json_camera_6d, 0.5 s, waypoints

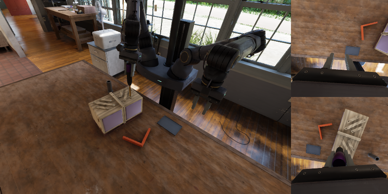R -91 -133 726, -13 85 51, -89 -32 31, 29. L 225 49 544, -5 76 65, -76 -45 47, 36. Base. Camera 725, 5 -76 -65
{"right": {"position": [-0.091, -0.133, 0.726], "rotation": [-0.428, 0.420, -0.800, -0.895, -0.321, 0.310], "gripper": 0.029}, "left": {"position": [0.225, 0.049, 0.544], "rotation": [-0.647, 0.473, -0.598, -0.761, -0.451, 0.467], "gripper": 0.036}, "base": [0.000, 0.000, 0.000]}

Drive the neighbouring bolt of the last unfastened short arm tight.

{"right": {"position": [-0.090, -0.126, 0.734], "rotation": [-0.427, 0.420, -0.800, -0.895, -0.321, 0.310], "gripper": 0.019}, "left": {"position": [0.225, 0.048, 0.544], "rotation": [-0.646, 0.472, -0.599, -0.762, -0.449, 0.467], "gripper": 0.036}, "base": [0.000, 0.000, 0.000]}
